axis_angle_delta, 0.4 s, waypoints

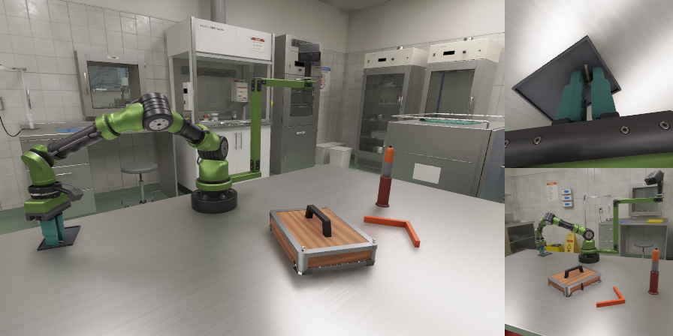R -15 -483 15, 1 0 -100, 78 -62 0, 13. Camera 826 -476 386, -76 60 -25, 62 79 1

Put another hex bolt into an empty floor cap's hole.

position: 0.0 0.0 0.1; rotation: -0.01 -0.01 1.00 0.5; gripper: 0.7
